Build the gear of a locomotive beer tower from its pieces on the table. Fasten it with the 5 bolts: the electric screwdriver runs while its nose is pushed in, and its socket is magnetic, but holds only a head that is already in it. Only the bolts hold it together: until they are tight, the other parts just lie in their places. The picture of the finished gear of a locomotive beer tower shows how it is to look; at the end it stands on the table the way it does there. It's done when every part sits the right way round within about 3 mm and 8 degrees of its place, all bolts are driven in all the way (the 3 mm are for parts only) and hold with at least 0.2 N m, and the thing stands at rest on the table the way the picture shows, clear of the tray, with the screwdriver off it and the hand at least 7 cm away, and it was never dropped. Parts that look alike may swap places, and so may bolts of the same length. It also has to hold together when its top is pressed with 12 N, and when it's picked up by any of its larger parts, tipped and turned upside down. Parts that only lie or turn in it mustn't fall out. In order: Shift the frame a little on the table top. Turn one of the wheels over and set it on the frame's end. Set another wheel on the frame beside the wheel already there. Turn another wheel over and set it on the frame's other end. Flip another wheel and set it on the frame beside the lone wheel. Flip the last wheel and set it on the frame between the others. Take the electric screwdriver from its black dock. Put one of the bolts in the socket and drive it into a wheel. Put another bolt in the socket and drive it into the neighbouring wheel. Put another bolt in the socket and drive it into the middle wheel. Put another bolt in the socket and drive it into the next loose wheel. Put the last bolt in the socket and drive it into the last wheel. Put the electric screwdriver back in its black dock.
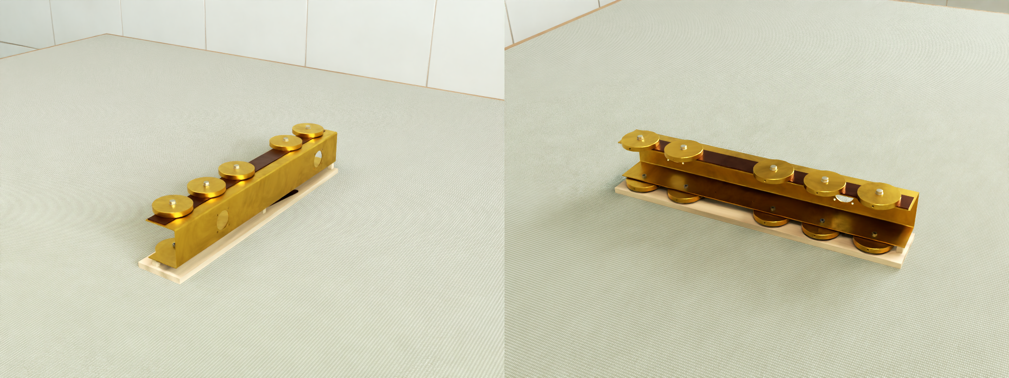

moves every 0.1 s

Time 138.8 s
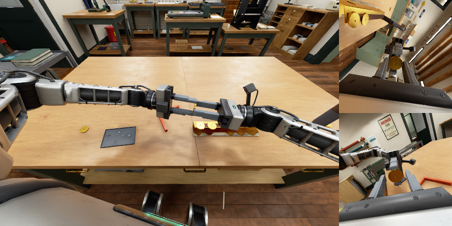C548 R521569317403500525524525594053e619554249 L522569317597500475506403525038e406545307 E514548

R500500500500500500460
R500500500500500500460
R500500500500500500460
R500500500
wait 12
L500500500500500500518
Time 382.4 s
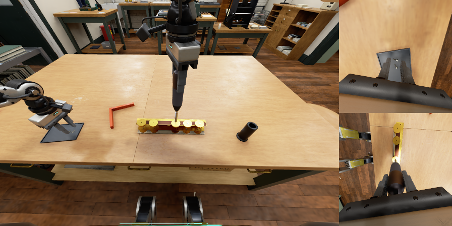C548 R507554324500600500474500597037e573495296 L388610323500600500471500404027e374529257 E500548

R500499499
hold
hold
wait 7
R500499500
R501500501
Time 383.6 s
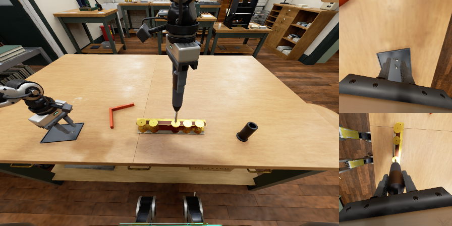C548 R507554324500600500474500597037e574495296 L388610323500600500471500404027e374529257 E500548

R501501501
R501501501
R500501501
R500501500
R499501499
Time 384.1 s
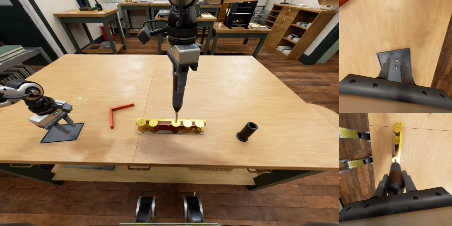C548 R507555325500600500474500597037e574496296 L388610323500600500471500404027e374529257 E500548

R497500498
R496500498
R499500499
R502500500
R505500501
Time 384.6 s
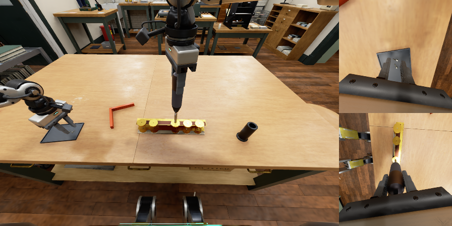C548 R507555324499600500474499597037e574496296 L388610323500600500471500404027e374529257 E500548

R504500501
R501500501
R497500501
R496500501
R496500501
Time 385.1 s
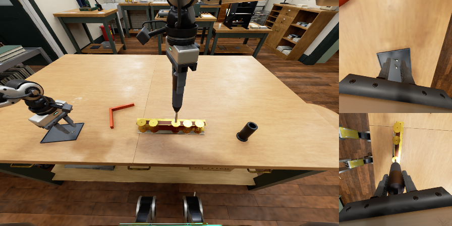C548 R507555325500600500474500597037e573496297 L388610323500600500471500404027e374529257 E500548

R499500500
R502500499
hold
hold
hold
hold
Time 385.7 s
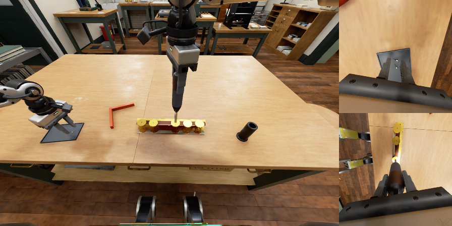C548 R507555325499600500474499597037e574496296 L388610323500600500471500404027e374529257 E500548

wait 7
R501499499
hold
hold
R499500501
R498500502
R497499503
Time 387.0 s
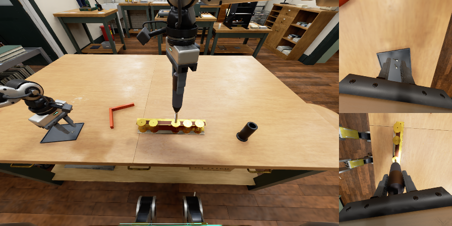C548 R507555325500600500474500597037e573496297 L388610323500600500471500404027e374529257 E500548

R498499501
R501499498
R502499496
R503499497
R502500499
